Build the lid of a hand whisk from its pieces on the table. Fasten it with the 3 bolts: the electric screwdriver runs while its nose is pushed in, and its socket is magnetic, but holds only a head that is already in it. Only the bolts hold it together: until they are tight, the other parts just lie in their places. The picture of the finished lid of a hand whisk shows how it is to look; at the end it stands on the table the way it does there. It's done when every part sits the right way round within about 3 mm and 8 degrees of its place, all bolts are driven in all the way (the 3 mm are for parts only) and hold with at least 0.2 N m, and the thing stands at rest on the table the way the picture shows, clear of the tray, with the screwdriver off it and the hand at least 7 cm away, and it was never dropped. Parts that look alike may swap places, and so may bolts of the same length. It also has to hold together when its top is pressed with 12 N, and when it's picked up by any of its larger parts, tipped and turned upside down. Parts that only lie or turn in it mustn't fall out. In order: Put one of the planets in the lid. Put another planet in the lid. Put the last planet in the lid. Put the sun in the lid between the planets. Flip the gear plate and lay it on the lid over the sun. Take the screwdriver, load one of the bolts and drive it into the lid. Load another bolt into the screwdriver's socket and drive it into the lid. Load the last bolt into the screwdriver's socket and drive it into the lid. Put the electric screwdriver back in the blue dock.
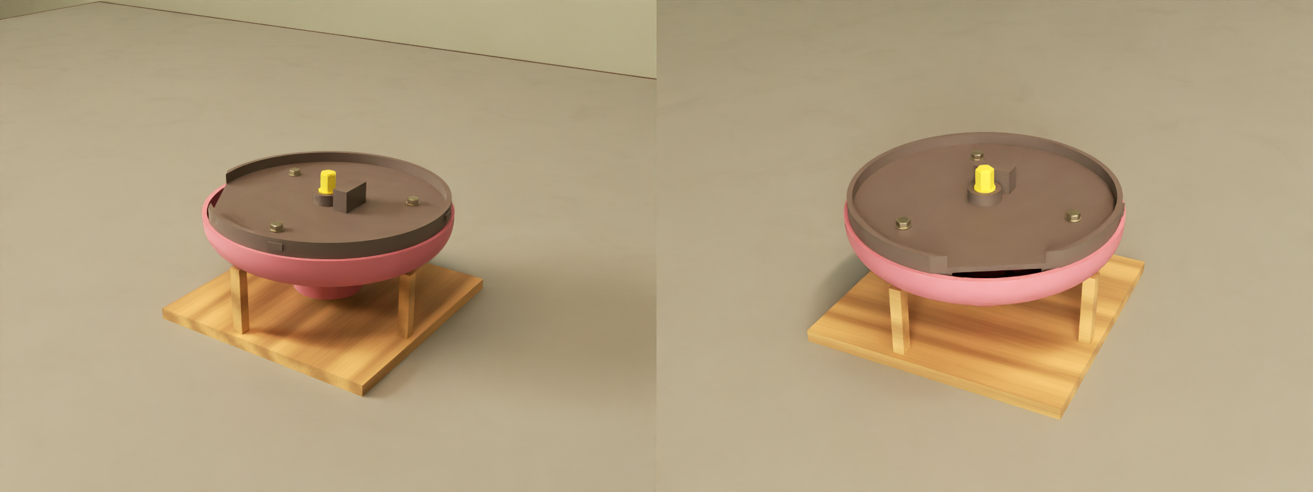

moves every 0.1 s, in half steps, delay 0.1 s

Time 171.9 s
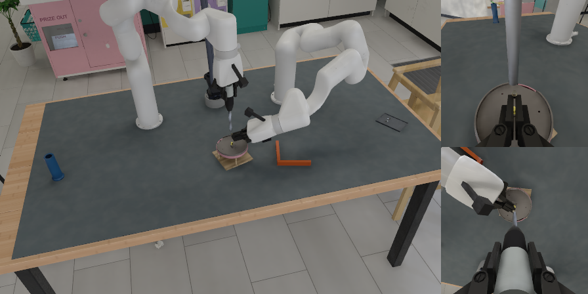C541 R491693544501600499418500443034e399628599 L496742544407536506506500600002e616678611

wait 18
R502500500
R504506499
R506512499
R504512499
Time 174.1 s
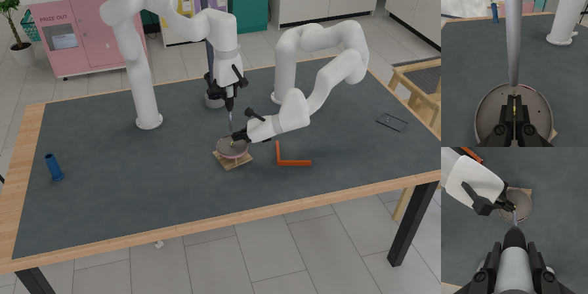C541 R492694544501600499418500443034e400628599 L496742544407536506506500600002e616678611

R502508500 L500498500
R502506502
R500506502
R500504502
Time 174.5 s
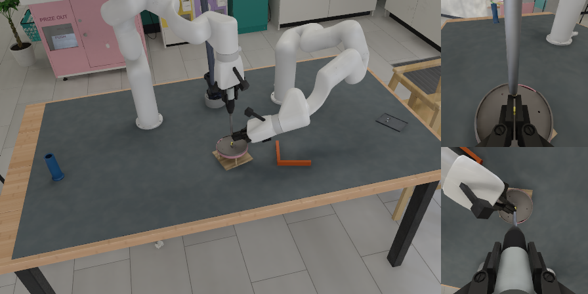C541 R492696544501600499418500443034e400628599 L496742544407536506506500600002e616678611

R500502500500504500500
R500500500500516500500
R500500500500530498500 L500500500
R498500500500538498500
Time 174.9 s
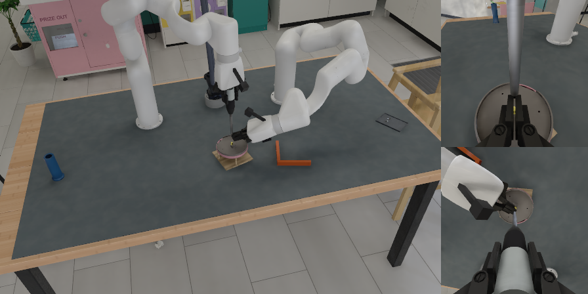C541 R492696544501600499413500450034e400628599 L496742544407536506506500600002e616678611

R500498500500538500500
R502498500500536500500
R500498502498536500500
R500498500500538500500
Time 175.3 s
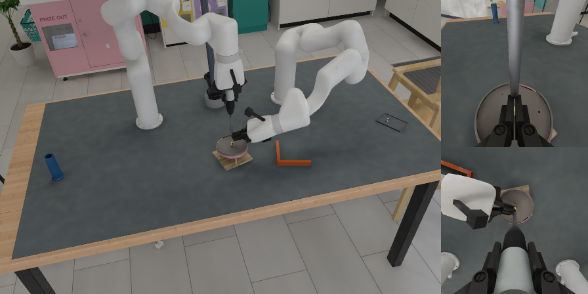C541 R492697544501600499403501476034e400628600 L496742544407536506506500600002e616678611

R498498498500538500500
R500498498500538500500
R500498500498538500500
R502498500500538502500
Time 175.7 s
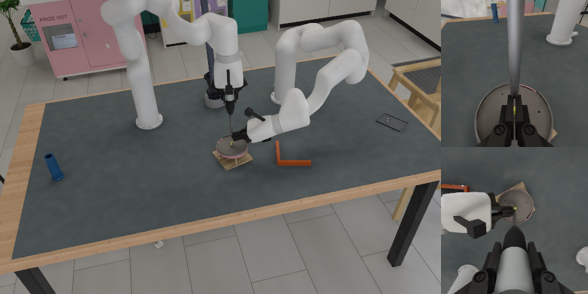C541 R492697544501600499400501504034e400628600 L496742544407536506506500600002e616678611

R500498500500536500500
R502500500498536500500
R502500502498536500500
R502500500500538500500
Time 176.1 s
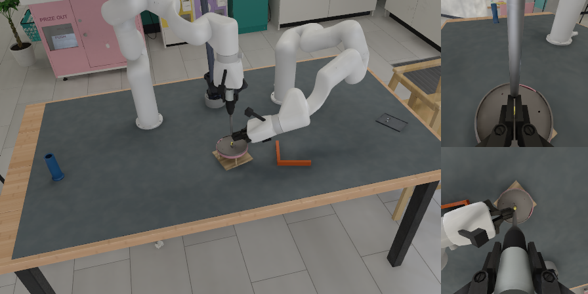C541 R492697544500600498405501531034e401628600 L496742543407536505506500600002e616678611

R500498500500538500500
R500500500500538500500
R498500502500538500500
R498500500500536500500
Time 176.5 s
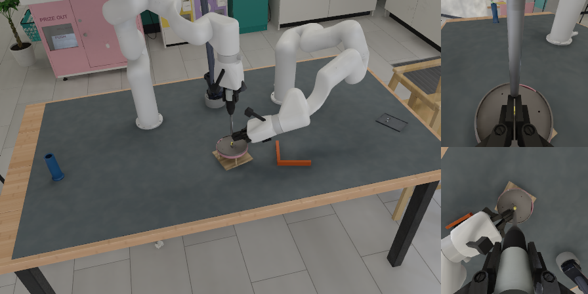C541 R492697544500600499418500557034e401628600 L496742544407536506506500600002e616678611

R498500500500536500500
R500500498500538500500
R500500498500534500500
R500500498500520500500
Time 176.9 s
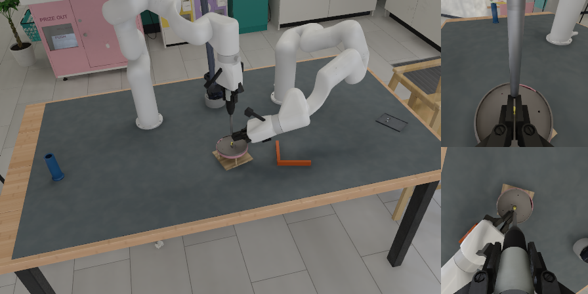C541 R492697544500600499436501577034e401628600 L496742544407537506506500600002e616678611

hold
hold
hold
hold
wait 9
